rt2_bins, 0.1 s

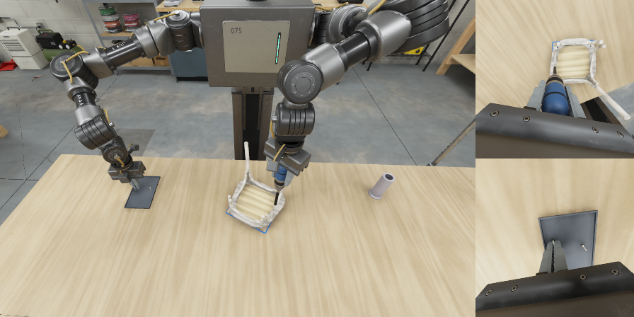R 433 -453 15, 0 0 -100, -12 99 0, 2. L 524 82 215, 0 0 -100, -68 -73 0, 35. Base. Camera 910 -15 713, -67 -5 -74, -5 100 -2

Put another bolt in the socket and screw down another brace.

0 127 127 134 128 128 128 255 128 128 128 128 128 128 255 128 128 128
